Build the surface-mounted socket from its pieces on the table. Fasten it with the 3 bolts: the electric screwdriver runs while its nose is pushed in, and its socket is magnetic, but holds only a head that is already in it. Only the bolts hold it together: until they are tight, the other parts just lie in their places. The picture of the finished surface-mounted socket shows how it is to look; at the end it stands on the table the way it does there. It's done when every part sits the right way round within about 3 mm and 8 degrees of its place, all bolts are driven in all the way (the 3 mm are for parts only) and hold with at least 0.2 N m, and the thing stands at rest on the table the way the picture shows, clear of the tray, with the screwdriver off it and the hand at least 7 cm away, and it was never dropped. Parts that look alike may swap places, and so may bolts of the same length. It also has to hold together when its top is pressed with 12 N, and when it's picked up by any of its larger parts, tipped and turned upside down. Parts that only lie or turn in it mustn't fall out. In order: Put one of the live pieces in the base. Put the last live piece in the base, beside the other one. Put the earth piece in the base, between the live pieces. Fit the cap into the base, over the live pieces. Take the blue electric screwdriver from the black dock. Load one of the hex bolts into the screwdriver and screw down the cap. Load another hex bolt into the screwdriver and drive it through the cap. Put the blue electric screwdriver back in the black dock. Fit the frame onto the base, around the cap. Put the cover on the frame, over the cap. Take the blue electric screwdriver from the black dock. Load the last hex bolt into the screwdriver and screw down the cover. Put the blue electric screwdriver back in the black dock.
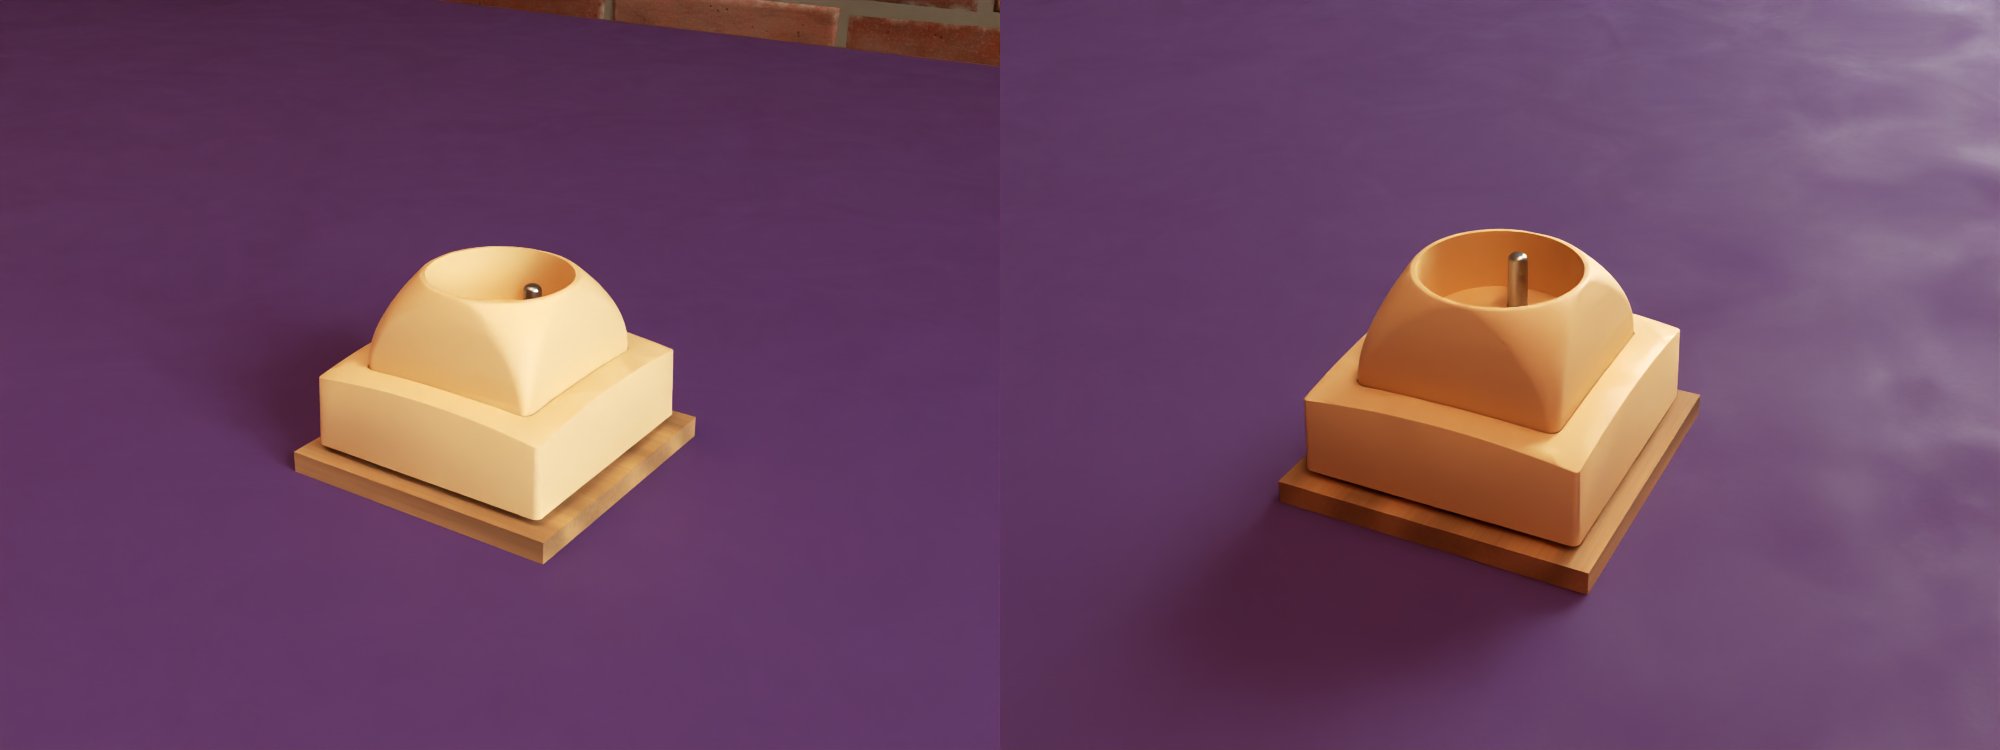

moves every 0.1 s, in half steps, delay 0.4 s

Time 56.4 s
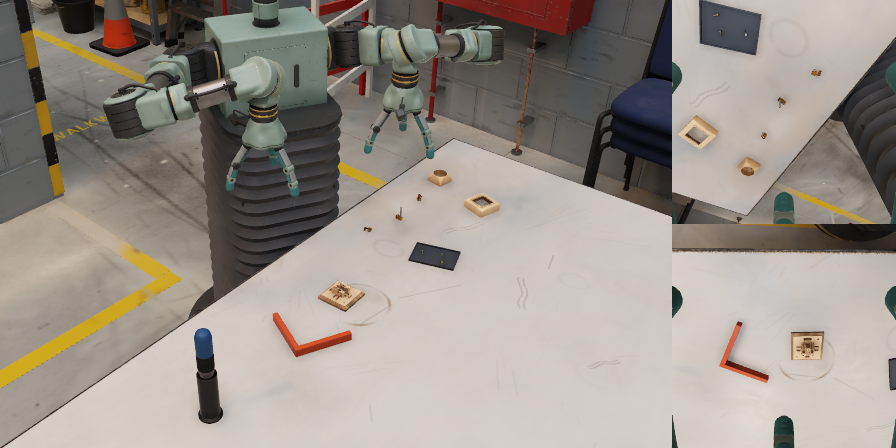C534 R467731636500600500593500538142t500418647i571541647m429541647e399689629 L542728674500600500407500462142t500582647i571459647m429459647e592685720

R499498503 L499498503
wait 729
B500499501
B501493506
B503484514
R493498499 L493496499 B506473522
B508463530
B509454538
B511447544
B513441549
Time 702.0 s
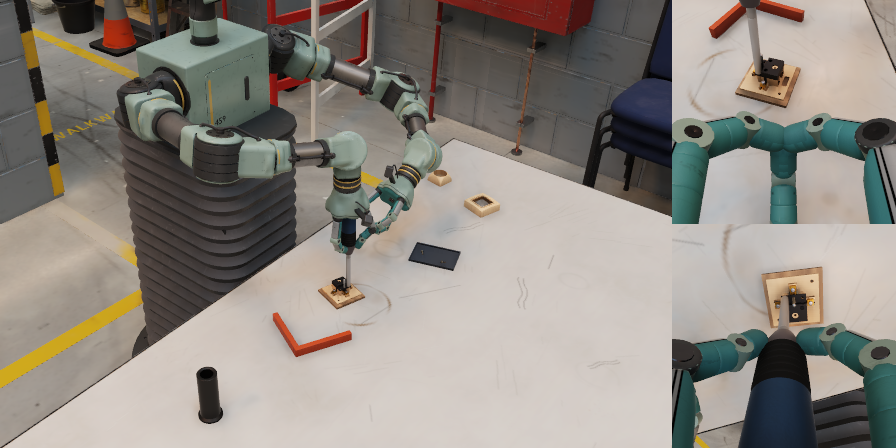C534 R512764622503600501400503505024t500479645i518508644m484511644e448692591 L527776653445547431418455535000t500506632i506497632m495497632e546737763

Rt499520490m521482484
Rt499520490
Rt499520490
Rt499520490i478490488
Rt499520490
Rt499520490
Rt499520490i478491487m521481484
Rt499520490
Rt499520490
Rt499520490
Rt499520490
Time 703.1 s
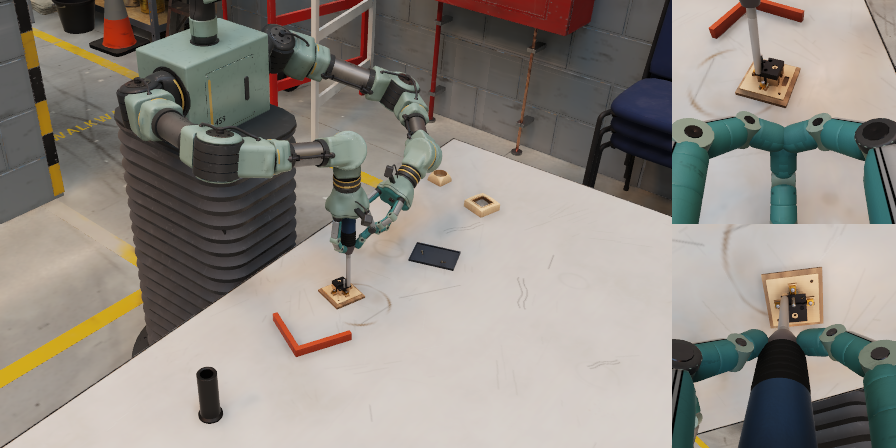C534 R512764622503600501400503505024t500479645i517509644m484510644e448692591 L527775653445547431418455535000t500506632i506497632m495497632e546737763

Rt499520490
Rt499520490
Rt499520490
hold
hold
hold
Ri478491488m521481484
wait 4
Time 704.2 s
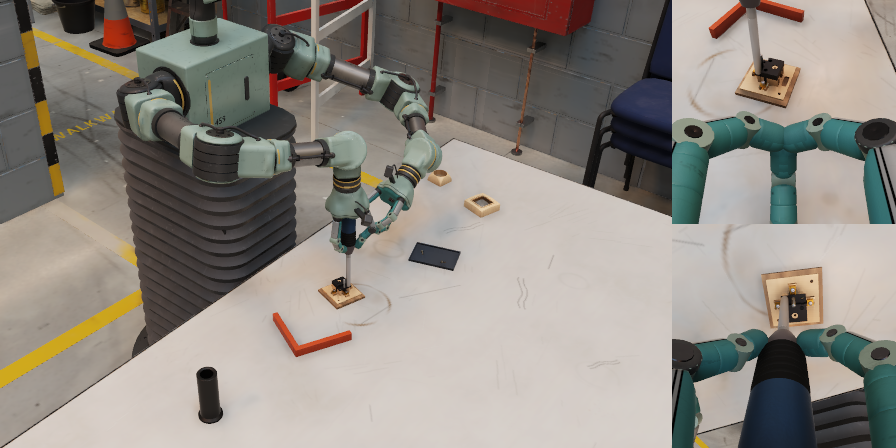C534 R512764622503600501400503505024t500479645i517509644m483510644e448692591 L527775653445547431418455535000t500506632i506497632m495497632e546737763

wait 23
Rm520481485
hold
hold
R496506501m521481484
R496514501
R496518501
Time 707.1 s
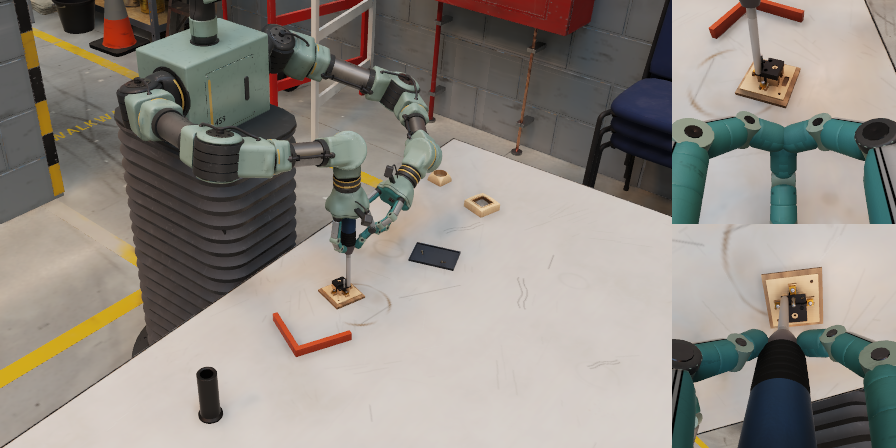C534 R512764622503600501400503505024t500479645i517509644m483510645e448692591 L527775653445547431418455535000t500506632i506497632m495497632e546737763

R496516501
R496506501i477492488
R497496500i475494487m518479485
R497492500
hold
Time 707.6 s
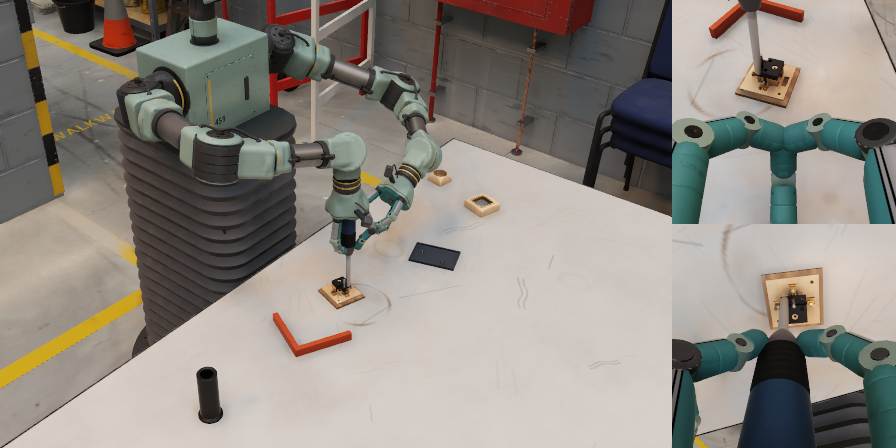C534 R512765622504600501400504505024t500479645i518508644m483510644e448692591 L526775653445547431418455535000t500506632i506497632m495497632e546737763

Ri478490488
hold
hold
Rm522482484
hold
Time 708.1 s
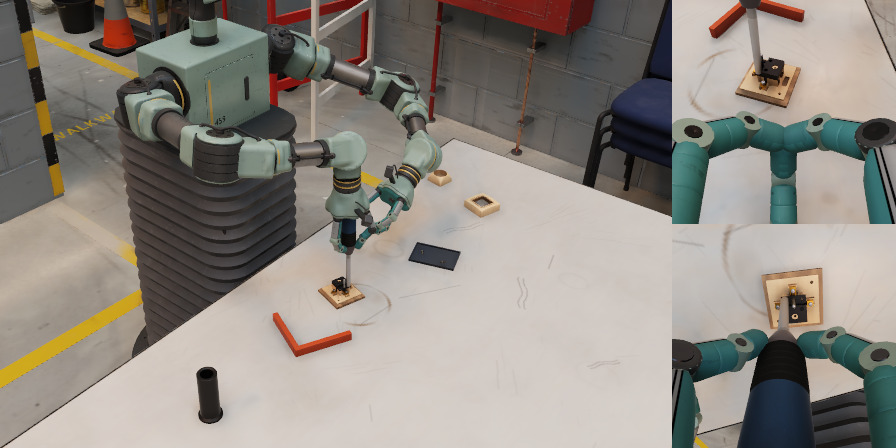C534 R512764622503600501400503505024t500479645i516510644m482509645e448692591 L527776653445547431418455535000t500506632i506497632m495497632e546737763

hold
Ri480489487
Rm522483484
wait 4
Ri480488488
hold
hold
Rt499520490m523484485
Rt499520490
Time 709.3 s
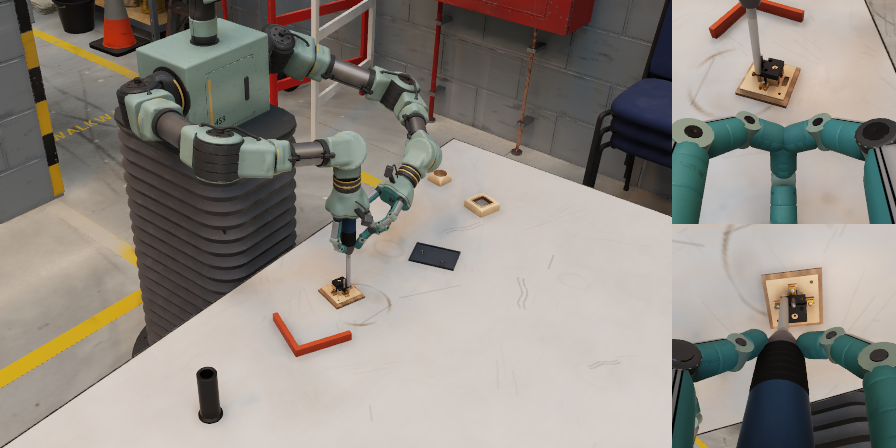C534 R512764622503600501400503505024t500479645i515510644m481509645e448692591 L527775653445547431418455535000t500506632i506497632m495497632e546737763

Rt499520490
hold
hold
hold
hold
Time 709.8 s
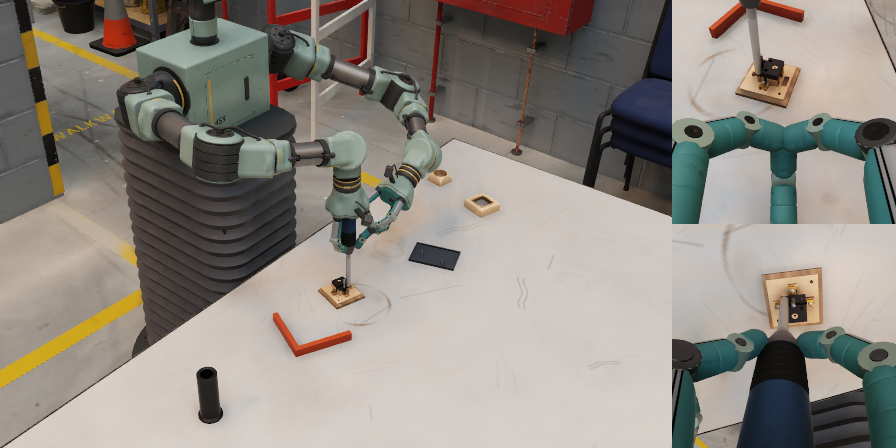C534 R512764622503600501400503505024t500479645i516509644m482509645e448692591 L527775653445547431418455535000t500506632i506497632m495497632e546737763

Rt499520489i480488487
Rt499520489
Rt499520489
Rt499520490i480487488
Rt499520490
Rt499520490
Rt499520490m523485485
Rt499520489
Rt499520489
Rt499520489i480487487
Rt499520490
Rt499520490
Rt499520490
Rt499520490
Rt499520490
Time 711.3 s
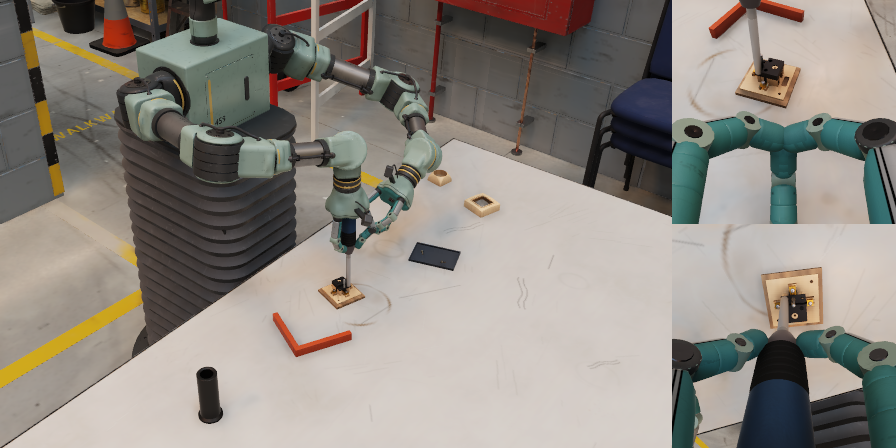C534 R512764622503600501400503505024t500479645i516509644m482509645e448692591 L527775653445547431418455535000t500506632i506497632m495497632e546737763

Rt499520490
Rt499520490
Rt499520490
Rt499520490
Rt499520490
Rt499520490
Rt499520490
Rt499520490i481487488
Rt499520490
Rt499520490
Rt499520489m523485484
Rt499520489
Rt499520490
Rt499520490
Rt499520490
Rt499520490
Rt499520490
Rt499520490
Rt499520490
Rt499520490
Rt499520490
Rt499520490
Rt499520490
Rt499520490
Rt499520490
Rt499520490
Rt499520490
Rt499520490
Rt499520490m524485485
Rt499520490
Rt499520490
R496500501t499520490
Rt499520490
Rt499520490
Rt499520489i481487487
Rt499520489
Rt499520490
Rt499520490
Rt499520490
Rt499520490
Rt499520490
Rt499520490
Rt499520490i481487488
Rt499520490
Rt499520490
Rt499520490
Rt499520490
Rt499520490
Rt499520490
Rt499520490
Rt499520490
Rt499520490
Rt499520490
Rt499520490
Rt499520490
Rt499520490
Rt499520490
Rt499520490
Rt499520490
Rt499520490
Rt499520490
Rt499520490
Rt499520490
Rt499520490
Rt499520490m524485484
Rt499520490
Rt499520490
Rt499520490
Rt499520490
Rt499520490
Rt499520490
Rt499520490
Rt499520490
Rt499520490
Rt499520490
Rt499520490
Rt499520490
Rt499520490
Rt499520490
Rt499520490
Rt499520490
Rt499520490
Rt499520490
Rt499520490
Rt499520490
Rt499520490
Rt499520490
Rt499520490
Rt499520489
Rt499520489
Rt499520490
Rt499520490
Rt499520490
Rt499520490
Rt499520490
Rt499520490
Rt499520490
Rt499520490
Rt499520490
Rt499520490
R499498496504500502500t499520490
R503498488509500508500t499520490
R507498479517500512500t499520489
R507498474521500511500t499521489
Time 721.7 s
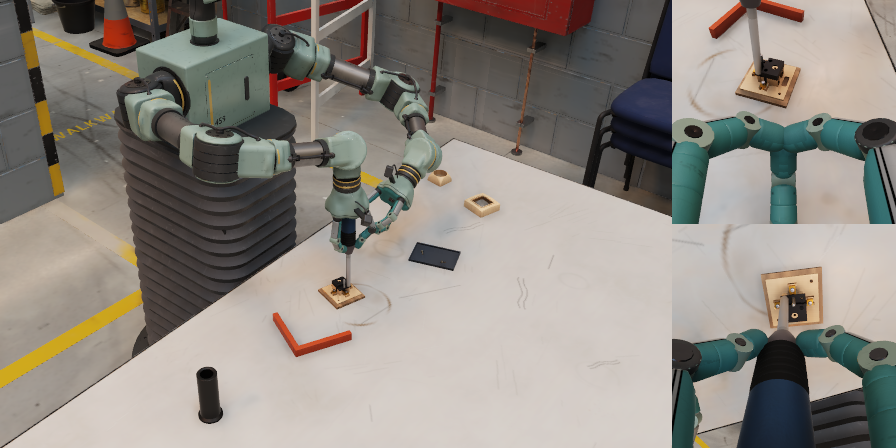C534 R512764622503600501400503505024t500479645i516509644m482509645e448692591 L527775653445547431418455535000t500506632i506497632m495497632e546737763

R507500474521500511500t499521489
R511500476518500514500t499521489
R520500490509498521500t499520490
R527500509492498529500t499520490
R528500529477496528500t499521489
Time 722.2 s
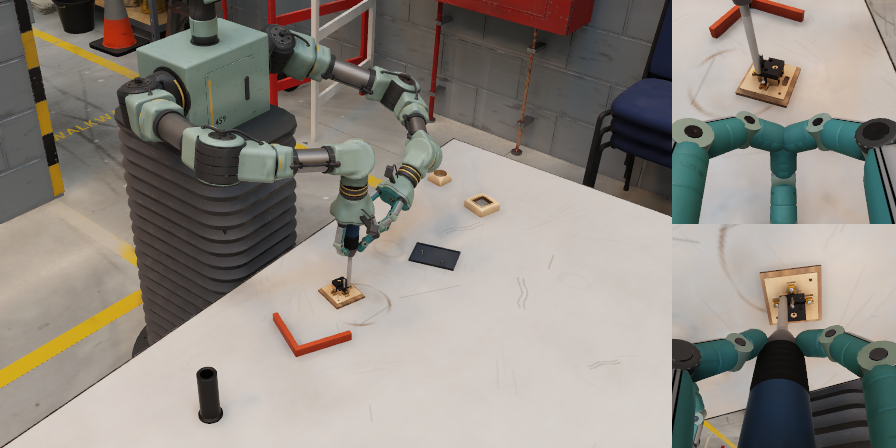C534 R514764619497599511400497505024t500478645i516508644m482509645e448693592 L527776653445547431418455535000t500506632i506497632m495497632e546737763

R523498543463496524500t499521489
R513498546460496514500t499521489
R502498539465496507500t499520490
R499500521481498505500t499520490
R503498500498500507500t499521490
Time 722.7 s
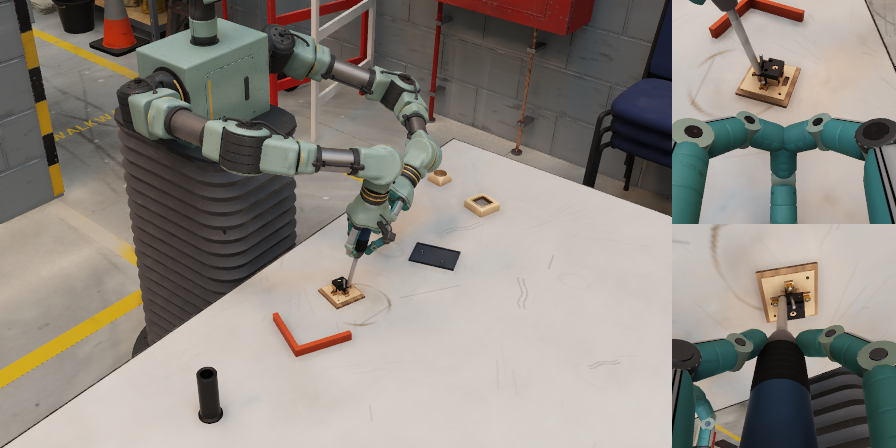C534 R519765619480598510402480505024t500478645i517508644m482509645e460693601 L527776653445547431418455535000t500506632i506497632m495497632e546737763

R504498476519502508500t499521489i481488488
R501500456539504505500t499521490
R488500443549506495500t499521489
R470502439552508479500t499521490
R459502448545508470500t499520490
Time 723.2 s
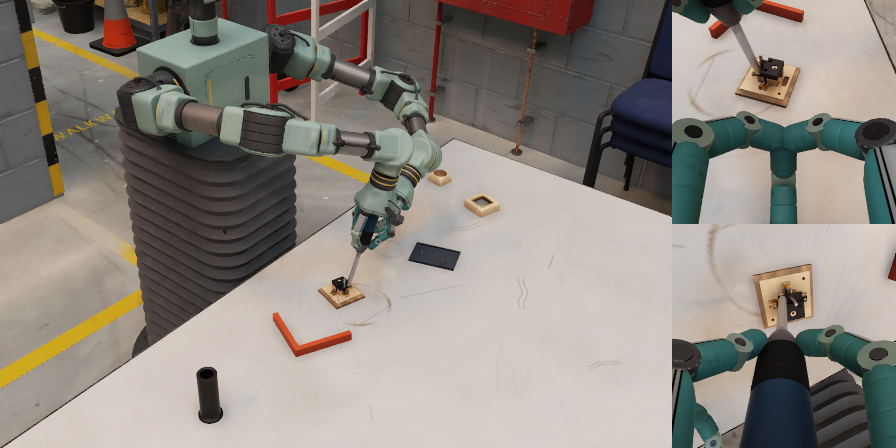C534 R520765624474596493404474507024t500478645i517508644m483509645e469689612 L526775653445547431418455535000t500506632i506497632m495497632e546737763

R459502461532508470500t499520490
R468500479520504477500t499521489
R484496492509502488500t499521489m523484484
R493494501t499521490
R497490502t499521490
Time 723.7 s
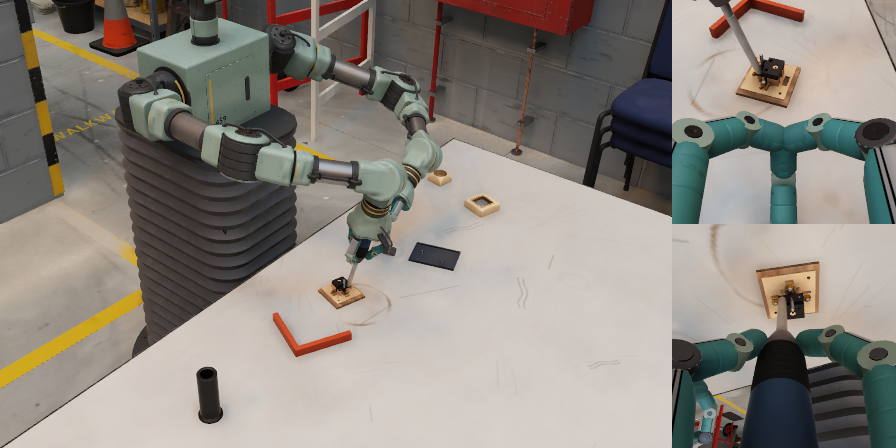C534 R517765614484595528402483503024t500478645i517508644m483510645e459696600 L527775653445547431418455535000t500506632i506497632m495497632e546737763

R497488502t499520490
R496490501t499520490
Rt499520490
Rt499520490
Rt499520490
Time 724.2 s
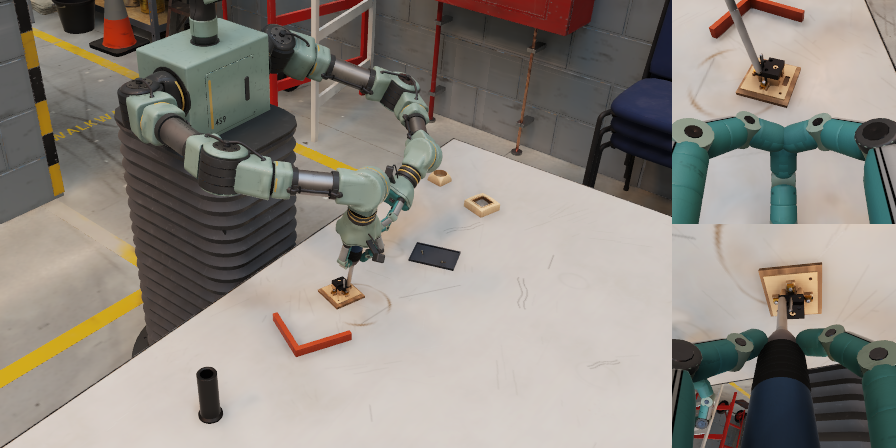C534 R515765612492594533401490504024t500479645i517508644m483510645e450698592 L527776653445547431418455535000t500506632i506497632m495497632e546737763

Rt499520490
Rt499520490
Rt499520489
Rt499520489
Rt499520489
Rt499520490i480489488
Rt499520490
Rt499520490
Rt499520490
Rt499520490
Rt499520490
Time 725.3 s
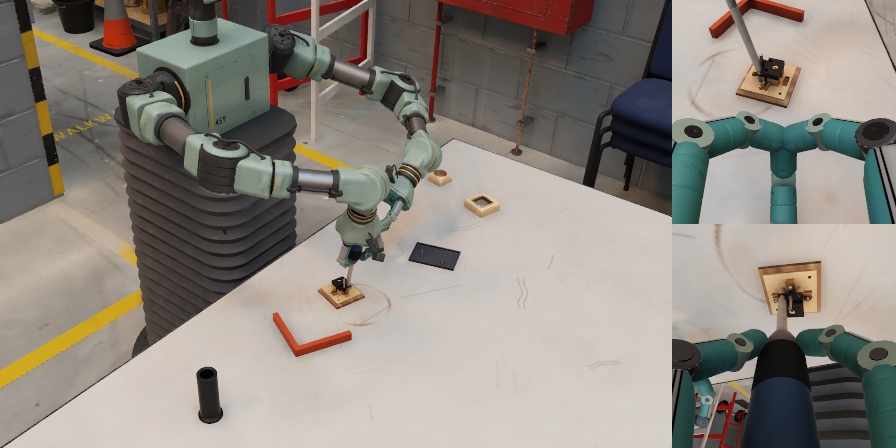C534 R515765612491594533401490504024t500479645i517508644m483510645e450698592 L527776653445547431418455535000t500506632i506497632m495497632e546737763

Rt499520490i480488487
Rt499520490
Rt499520490
Rt499520490
Rt499520490
Rt499520490
Rt499520490
Rt499520490
Rt499520490
Rt499520490m523483484
Rt499520490
Rt499520490
Rt499520490
Rt499520490
Rt499520490
Rt499520490
Rt499520490
Rt499520490
Rt499520490
Rt499520490
Rt499520490
Rt499520490
Rt499520490
Rt499520490
Rt499520490
Rt499520490
Rt499520490
Rt499520490
Rt499520490
Rt499520490
Rt499520490
Rt499520490
Rt499520490i479489487
Rt499520490
Rt499520490
Rt499520490
Rt499520490
Rt499520490
Rt499520490
R497494500t499520490
R497486500t499520490
R496478501499500498500t499520490
R493470508493500498500t499520490
R494464515486500495500t499520490
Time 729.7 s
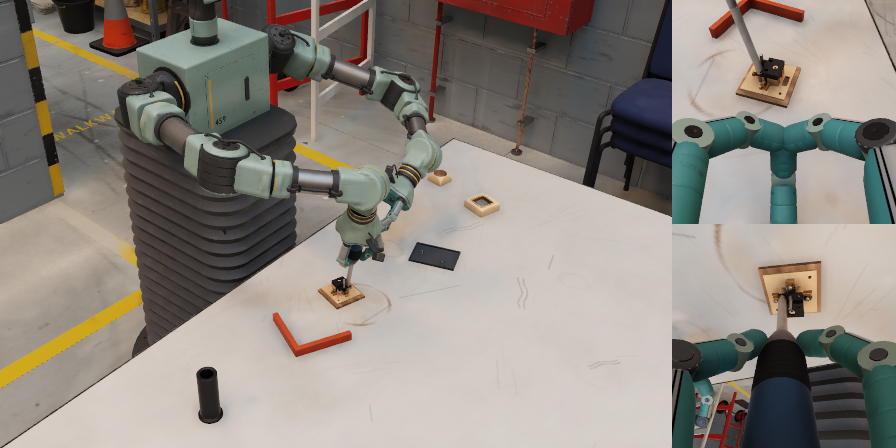C534 R515765612491594533401490504024t500479645i516509644m482509645e450698592 L527776653445547431418455535000t500506632i506497632m495497632e546737763

R493460523481500495500t499520490
R491458527477500493500t499520490
R491458530474500493500t499520490i479488487
R489460531474500493500t499520490
R489466529478500494500t499520490
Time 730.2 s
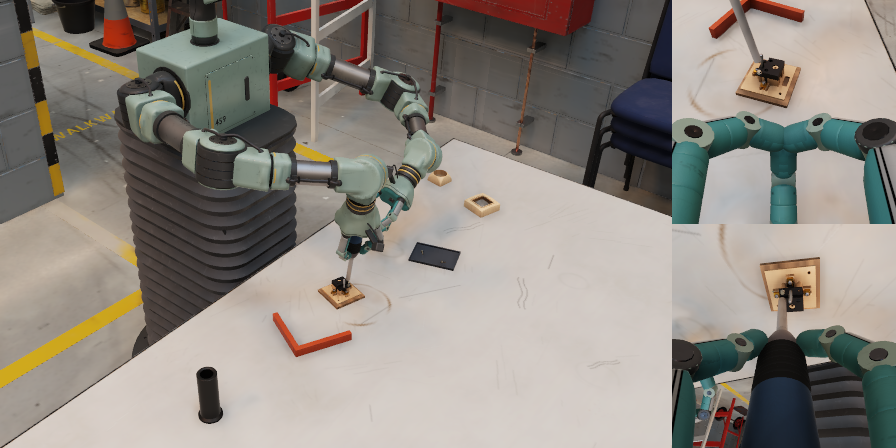C534 R515760613493596529400491504024t500479645i516509644m482509645e449695592 L527776653445547431418455535000t500506632i506497632m495497632e546737763

R492472522482500496500t499520490
R494482512t499520490
R497490505494500499500t499520490
Rt499520490
Rt499520490
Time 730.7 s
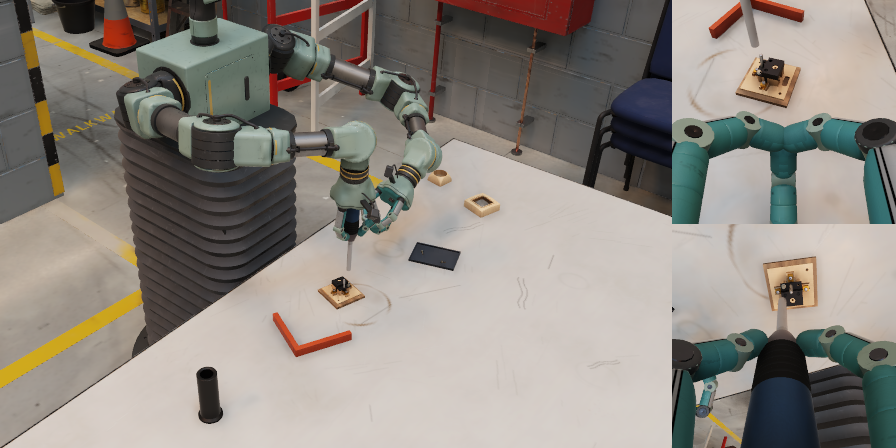C534 R513752619498599510400497505024t500479645i516509644m482509645e447686592 L527775653445547431418455535000t500506632i506497632m495497632e546737763

Rt499520490
Rt499520490
Rt499520490i479488486
Rt499520490
Rt499520490
Rt499520490
Rt499520490
Rt499520490
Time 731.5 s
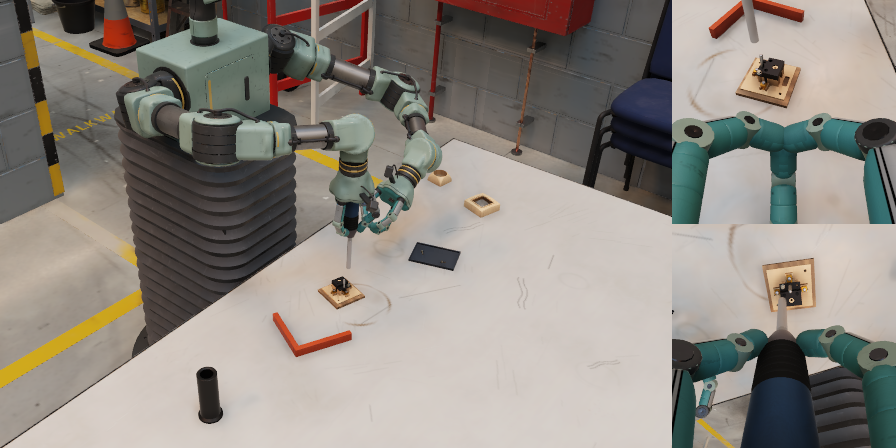C534 R513751620498600507400498505024t500479645i516509644m482510645e448683593 L527776653445547431418455535000t500506632i506497632m495497632e546737763

Rt499520490
Rt499520490
Rt499520490
Rt499520490
Rt499520490
Rt499520490
Rt499520490
Rt499520490
Rt499520490
Rt499520490
Rt499520490
Rt499520490
Rt499520490
Rt499520490
Rt499520490
Rt499520490
Rt499520490
Rt499520490
Rt499520490
Rt499520490
Rt499520490m523484485
Rt499520490
Rt499520490
Rt499520490
Rt499520490
Rt499520490
Rt499520490
Rt499520490
Rt499520490
Rt499520490
Rt499520490
Rt499520490
Rt499520490
Rt499520490i479487486
Rt499520490
Rt499520491
Rt499520491
Rt499520490
Rt499520490
Rt499520490
Rt499520490
Rt499520490
Rt499520490i479488486
Rt499520490
Rt499520490
Rt499520490
Rt499520490
Rt499520490
Rt499520490
Rt499520490
Rt499520490
Rt499520490
Rt499520490
Rt499520490
Rt499520490
Rt499520490
Rt499520490
Rt499520490
Rt499520490
Rt499520490
Rt499520490
Rt499520490
Rt499520490
Rt499520490
Rt499520490
Rt499520490
Rt499520490
Rt499520490
Rt499520490
Rt499520490
Rt499520490
Rt499520490
Rt499520490
Rt499520490
Rt499520490
Rt499520490
Rt499520490
Rt499520490
Rt499520490
Rt499520490
Rt499520490
Rt499520490
Rt499520490
Rt499520489
Rt499520489
Rt499520490
Rt499520490
Rt499520490
Rt499520490
Rt499520490
Rt499520490
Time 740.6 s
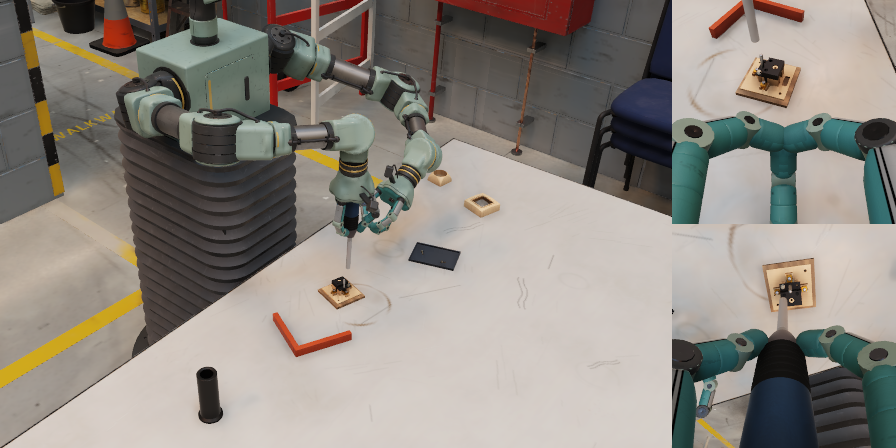C534 R513751620498600507400498505024t500479645i516509644m482510645e448683593 L527776653445547431418455535000t500506632i506497632m495497632e546737763

Rt499520490
Rt499520490
Rt499520490
Rt499520490
Rt499520490
Rt499520490
Rt499520490
Rt499520490
Rt499520490
Rt499520490
Rt499520490
Rt499520490
Rt499520490
Rt499520490
Rt499520490
Rt499520490
Rt499520490
Rt499520490
Rt499520490
Rt499520490
Rt499520490
Rt499520490
Rt499520490
Rt499520490
Rt499520490
Rt499520490
Rt499520490
Rt499520490
Rt499520490
Rt499520490
Rt499520490
Rt499520490
Rt499520490
Rt499520490
Rt499520490
Rt499520490
Rt499520490
Rt499520490
Rt499520490
Rt499520490
Rt499520490
Rt499520490i480487486
Rt499520490
Rt499520490
Rt499520490
Rt499520490
Rt499520490
Rt499520490
Rt499520490
Rt499520490
Rt499520490
Rt499520490
Rt499520490
Rt499520490
Rt499520490
Rt499520490
Rt499520490
Rt499520490
Rt499520490
Rt499520490
Rt499520490
Rt499520490
Rt499520490
Rt499520490
Rt499520490
Rt499520490i479488486
Rt499520490 L497498500504498502500
Rt499520490 L500498500511494507500
Rt499520490 L506498501523486513500t500490492i485508487m516509486
Rt499520490 L510498503537474524500t500487490i483510484m518511483
Rt499520490 L515498503550464532500t500489492i485508487m516509486
Rt499520490 L518500504559456540500t500487490i483510484m518511483
Rt499520490 L521500504563450542500t500489492i485508487m516509486
Rt499520490 L521502504565444541500t500487490i483510484m518511483
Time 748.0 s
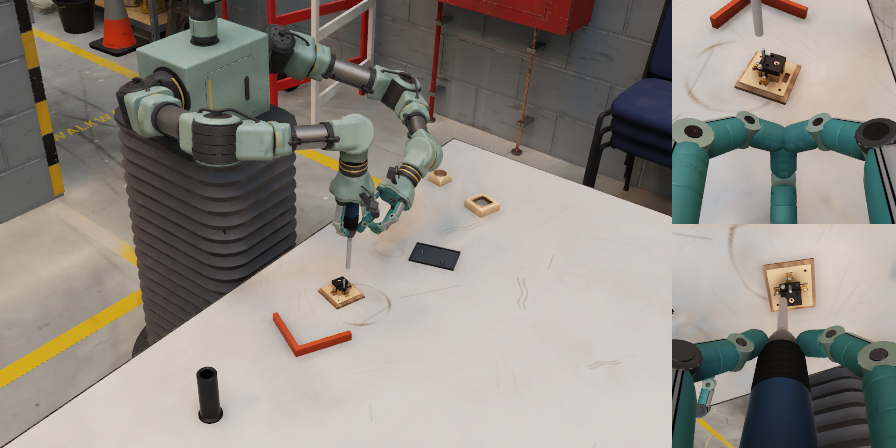C534 R513751620498600507400498505024t500479645i516509644m482510645e448683593 L527776653446550432419448526000t500506632i506497632m495497632e547736763

Rt499520490 L521500507564440539500i482510483m519511482e515448473
Rt499520490 L521500507562438537500t500487489
Rt499520490 L521498507561436536500t500488490i483509484m518511483
Rt499520490 L521502504560434534500t500494495i490505491m511506491
Rt499520490 L521500504559430533500t500501499i499500498m501501498
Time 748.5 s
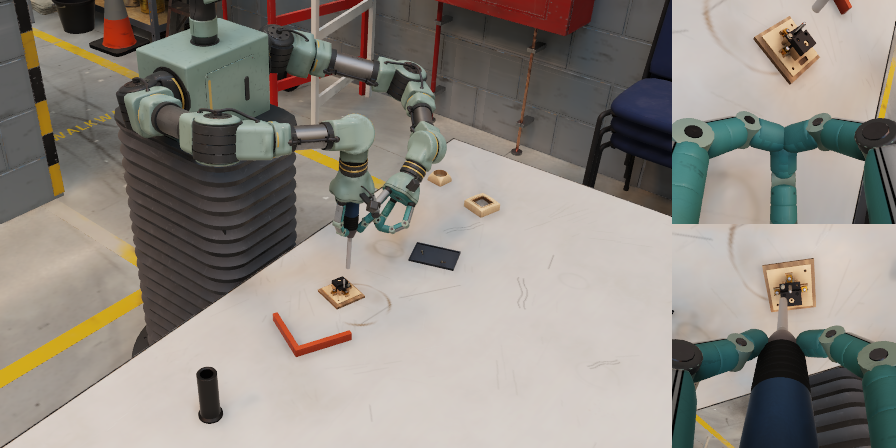C534 R513751620498600507400498505024t500479645i516509644m482510645e448683593 L532777654452564440439426470000t500506632i506497632m495497632e550727759

Rt499520490 L521502504556428530500t500505501i503498500m496498500
Rt499520490 L522500506555424528500i504497501
Rt499520490 L521500504553424525500
Rt499520490 L521500504551422523500
Rt499520490 L519502505549420520500
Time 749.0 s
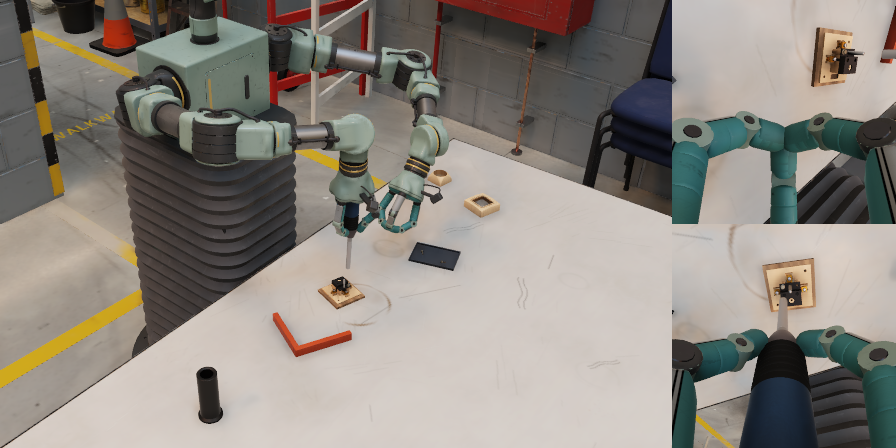C534 R513751620498600507400498505024t500479645i516509644m482510645e448683593 L538778656461578451487442419000t500507632i506497632m494496633e553717754

Rt499520489 L519504505546418517500t500501500i501500500m499499500
Rt499520489 L522502506545416515500
Rt499520490 L522502506543414512500t500501500i501500500e498472458
Rt499520490 L522502506540412509500t500501500m499500500
Rt499520490 L519502505538412506500
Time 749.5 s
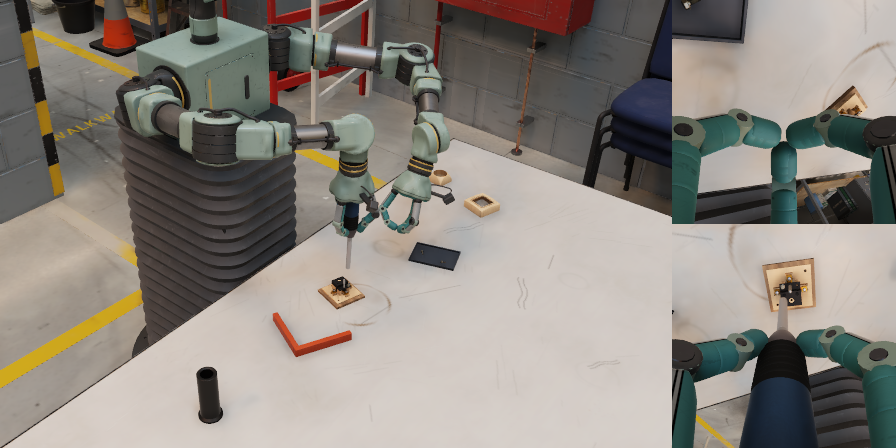C534 R513751620498600507400498505024t500479645i516509644m482510645e448683593 L543780657471588463547480414006t500511633i510494633m491495633e554710747

Rt499520490 L519504505535412506500
Rt499520490 L519502505532410503500t500501500i501499500m499499500
Rt499520490 L521500504533408500500
Rt499520490 L520502502530410497500
Rt499520490 L521506504528410493500
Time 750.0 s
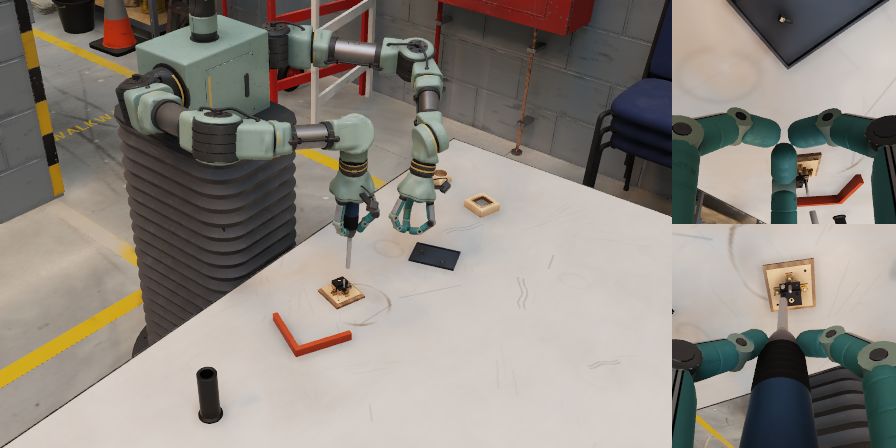C534 R513751620498600507400498505024t500479645i516509644m482510645e448682593 L549781659483596477591507460008t500512633i511494633m490494633e553704740

Rt499520490 L522514506522416493500m499500500e490496455
Rt499520490i480487486e501510502 L525526506518428491500
Rt499520490 L526540507512448493500
Rt499520489 L520558510509468495500
Rt499520489 L518552506
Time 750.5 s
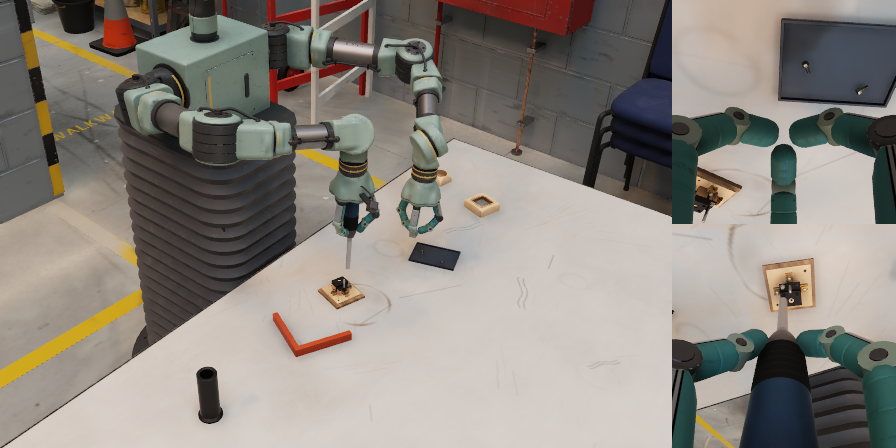C534 R513751620498600507400498505024t500479645i516509644m482510645e448683593 L555783660495600493595507529010t500513633i511494633m489493633e552701732

Rt499520489 L508540504502494499500
Rt499520490 L501526502
R496496501t499520490
Rt499520490 L498502501
Rt499520490
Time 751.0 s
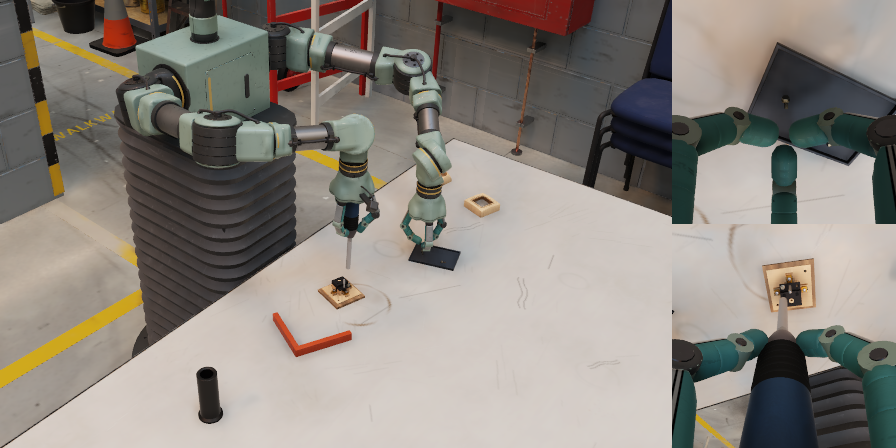C534 R513751620498600507400498505024t500479645i517509644m482510645e448684592 L560793661500600500582500557011t500513633i511494633m488493633e550706726

Rt499520490
Rt499520490
Rt499520489
Rt499520489
Rt499520490
Rt499520490
Rt499520490
Rt499520490
Rt499520490
Rt499520489
Rt499520489
Rt499520490
Rt499520490
Rt499520490
Rt499520490
Rt499520490
Rt499520490
Rt499520489 L497500502497500500500
Rt499520489 L497504502494498499500
Rt499520490i479488486 L497510502490496497500
Rt499520490 L496512501490496497500
Rt499520490 L496512501490496497500
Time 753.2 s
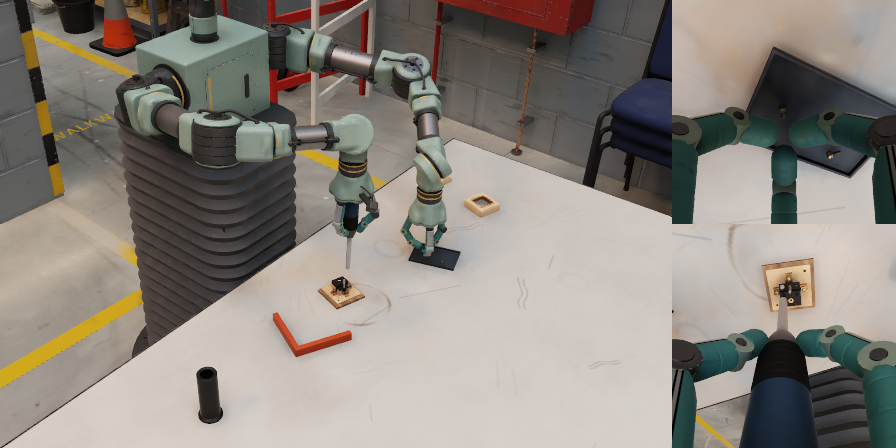C534 R513751620498600507400498505024t500479645i517509644m482510645e447684592 L560796661500600500582500558011t500513633i511494633m488493633e550708726

Rt499520490 L496510501
Rt499520490 L498506501
Rt499520490
Rt499520490
Rt499520490
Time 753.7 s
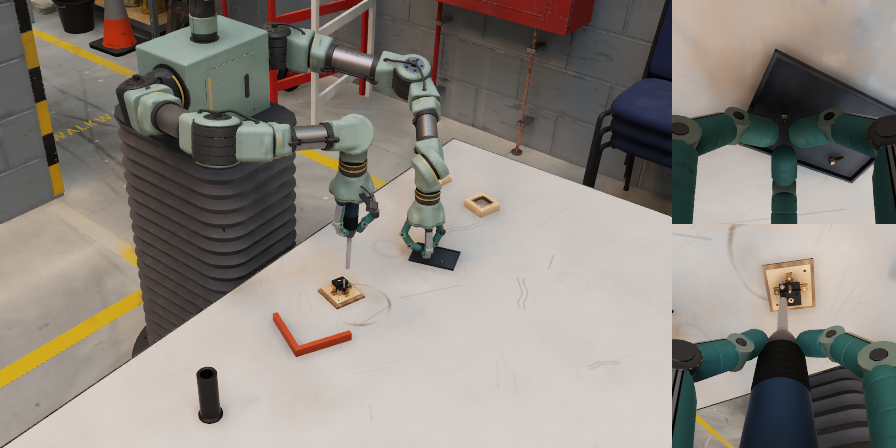C534 R513751620498600507400498505024t500479645i516509644m482510645e447684592 L560798661501600494580503559011t500513633i511494633m488493633e551711729

Rt499520490
Rt499520490
Rt499520490
Rt499520490
Rt499520490
Rt499520490
Rt499520490
Rt499520490
Rt499520490
Rt499520489
Rt499520489
Rt499520490
Rt499520490
Rt499520490
Rt499520490
Rt499520490 L497500500500498500500
Rt499520490 L497502500
Rt499520490 L496506501
Rt499520490 L498508501
Rt499520490 L498508501
Rt499520489 L497496502
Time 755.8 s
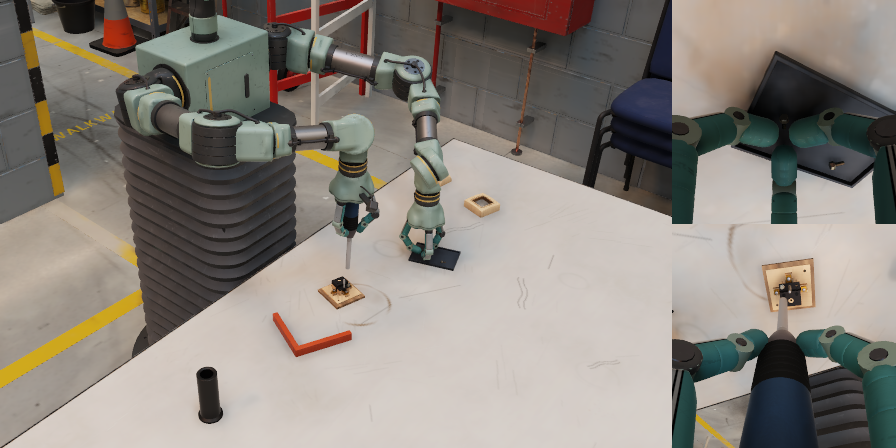C534 R513751620498600507400498505024t500479645i516509644m482510645e447684592 L560799661501600493580503560011t500513633i511494633m488493633e551712730

Rt499520489
Rt499520490
Rt499520490 Li501499500
Rt499520490
Rt499520490
